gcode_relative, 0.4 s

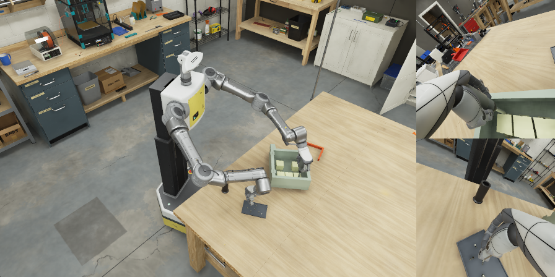R 608 -292 61, 7 -19 -98, -69 70 -19, 0, tips 19 44 122, 20 56 123, 7 48 69, -11 46 61. L 834 19 160, -2 6 -100, -77 63 5, 22, tips 15 -31 133, 27 -69 134, 7 -69 134, -11 -46 61. Base. Camera 844 -1338 1554, -32 66 -68, 91 42 -1

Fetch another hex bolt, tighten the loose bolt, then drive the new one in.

T1 G91 G1 X37.1 Y-21.4 Z17.2 A-14.3 B-15.8 C-10.4 S0.0
T2 G91 G1 X0.3 Y-3.6 Z64.0 A0.0 B0.0 C0.0 S7.0
